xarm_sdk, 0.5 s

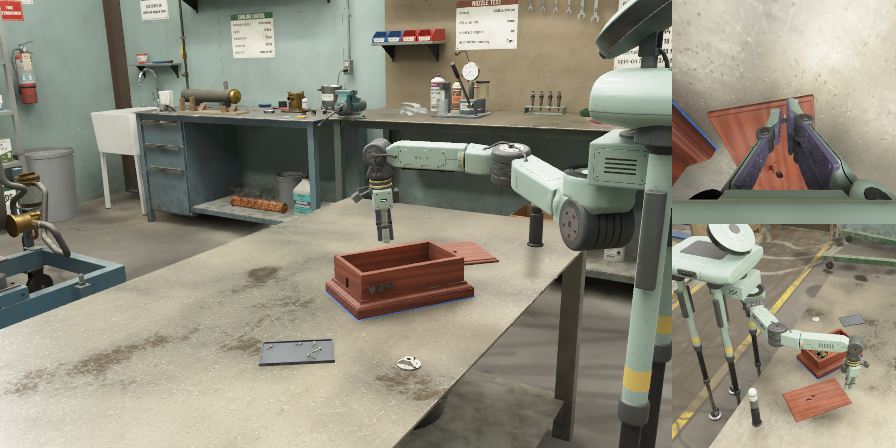R 841 -220 826, -3 -10 -99, 59 -80 6, 6. Base. Camera -55 1309 1359, 55 -79 -27, -82 -57 -3
arm.set_servo_cartesian([840.7, -219.6, 825.6, 176.6, 4.8, 36.1])
arm.set_gripper_position(42)
base.move(0.0, 0.0, 0.0)

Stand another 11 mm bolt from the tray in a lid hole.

arm.set_servo_cartesian([843.9, -235.3, 797.0, 180.8, 7.3, 42.0])
arm.set_gripper_position(3)
